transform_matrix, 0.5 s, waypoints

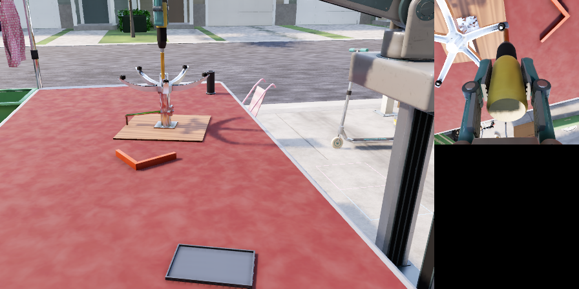R 702 -252 384, 0 0 -100, 37 93 0, 34. Base. Camera 782 954 456, -19 -91 -36, -98 20 0
matrix: -0.930 0.368 0.002 0.702 0.368 0.930 0.003 -0.252 -0.001 0.003 -1.000 0.384; gripper: 0.034
base: 0.000 0.000 0.000

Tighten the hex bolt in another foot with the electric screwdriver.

matrix: -0.930 0.368 0.003 0.693 0.368 0.930 0.003 -0.259 -0.002 0.003 -1.000 0.386; gripper: 0.020
